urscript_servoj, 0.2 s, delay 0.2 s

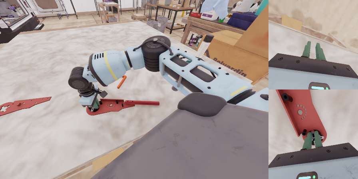R joints 123 11 -106 81 94 -75 16, 544 -22 34, 0 0 -100, -79 61 0, 12. L joints 127 87 -104 120 86 -82 30, 393 439 65, 0 0 -100, 7 100 0, 18. Torso joints 347. Base. Head -35 49. Camera 198 -45 484, 54 -38 -76, -57 -82 0
servoj([2.1516, 0.1928, -1.8551, 1.4076, 1.6477, -1.3077, 0.2838]) # right
rq_move(228) # right
servoj([2.2167, 1.5128, -1.8189, 2.0954, 1.5016, -1.4387, 0.5162]) # left
rq_move(212) # left
set_torso([0.347])
set_base([0.000, 0.000, 0.0000])
set_head([-0.6114, 0.8568])

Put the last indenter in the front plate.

servoj([2.1546, 0.1979, -1.8528, 1.4132, 1.6492, -1.3121, 0.2839]) # right
rq_move(193) # right
set_base([0.000, 0.000, -0.0003])
set_head([-0.6093, 0.8568])
